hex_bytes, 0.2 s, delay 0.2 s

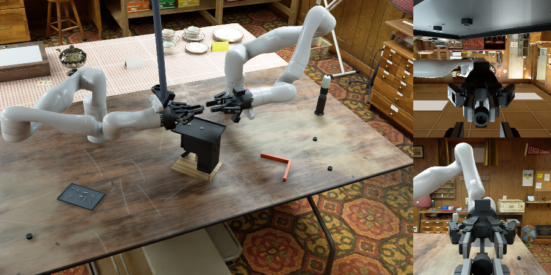R 3 918 1448, 91 0 41, 41 0 -91, 19. L 75 916 1480, -91 1 -42, 42 0 -91, 35. Camera 1211, 3 58 81, 100 -5 0

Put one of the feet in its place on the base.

800800801800800800FEA804803870800800800981
